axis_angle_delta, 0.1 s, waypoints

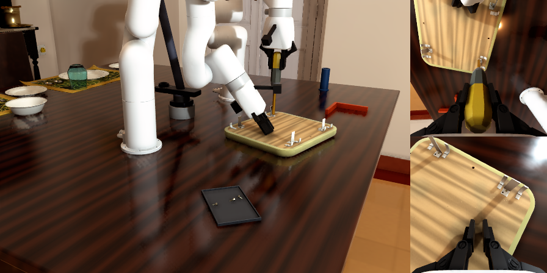R 378 -106 56, 56 14 -82, 26 -97 0, 14. L 339 83 223, 0 0 -100, -100 8 0, 31. Camera 766 -1201 454, -45 82 -35, 88 48 0

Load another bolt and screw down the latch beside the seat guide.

right position: 0.0 0.0 -0.1; rotation: -0.07 0.13 0.99 0.2; gripper: 1.4
left position: -0.1 0.0 0.1; rotation: -0.01 0.00 1.00 3.2; gripper: 0.0
